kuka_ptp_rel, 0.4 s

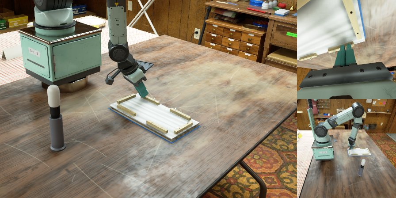R joints 6 55 14 132 -46 -23 -28, 351 110 46, 15 46 -87, -96 28 -2, 6. Camera 1155 -823 655, -57 68 -46, 75 66 5

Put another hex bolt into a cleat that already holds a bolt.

PTP_REL {A1 -0.28, A2 0.67, A3 -0.38, A4 -0.32, A5 0.22, A6 -0.42, A7 -0.34}
GRIP(0.3)
